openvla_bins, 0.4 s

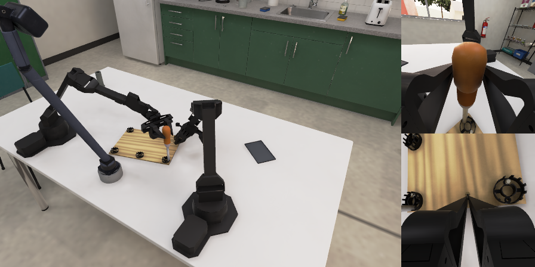R -119 47 1315, -55 68 49, 26 -42 87, 2. L -142 9 1137, 59 61 -53, -80 35 -48, 37. Camera 1633, 0 -79 -62

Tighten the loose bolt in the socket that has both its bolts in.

128 130 129 128 128 129 0 128 128 128 128 128 128 122
